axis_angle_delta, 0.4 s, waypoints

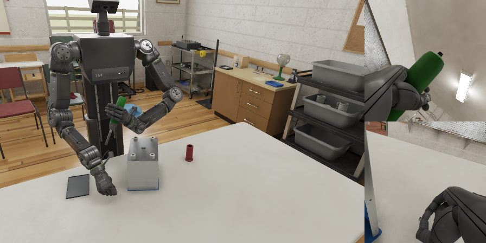R 527 -143 29, 11 42 -90, 98 -20 2, 0, tips 15 34 90, 16 45 91, 6 38 53, -8 36 47, -18 35 43. L 367 -96 374, -30 -82 50, -88 3 -47, 0, tips 14 -47 101, 17 -63 104, 4 -37 104, -10 -50 102, -23 -51 91. Base. Camera 1340 -369 791, -74 51 -44, 54 84 5

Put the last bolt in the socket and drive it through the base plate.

right position: -5.5 -1.5 5.4; rotation: 0.85 -0.38 -0.36 27.0; thumb: 0.0 0.4 -0.2; index: 0.1 -0.4 -0.2; middle: 0.0 -0.1 0.0; ring: 0.0 -0.1 0.0; little: 0.1 -0.1 0.1
left position: -0.1 0.0 0.1; rotation: 0.76 -0.64 0.04 0.3; thumb: 0.0 -2.4 -1.3; index: 0.0 0.6 0.0; middle: 0.1 1.0 -0.6; ring: 0.0 0.0 0.0; little: 0.0 0.0 0.0
base: 0.0 0.0 0.0
